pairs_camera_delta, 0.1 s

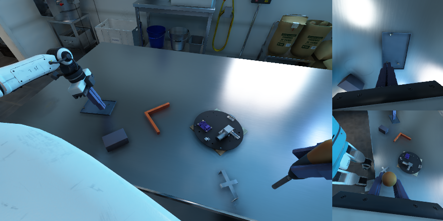R 279 107 319, -42 39 82, 54 -62 57, 34. L -301 -20 722, 26 64 72, -6 -73 68, 3. Base. Head 33 47. Camera 1318, 0 -68 -74

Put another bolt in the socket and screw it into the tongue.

R: position x=-1 y=-1 z=+0 rotation rx=+0.5 ry=+0.0 rz=+0.0 grip=-34 | L: position x=+0 y=-1 z=-1 grip=+3 | base forward=+0 left=+0 turn_left=+0.0 | head pan=-0.1 tilt=+0.0
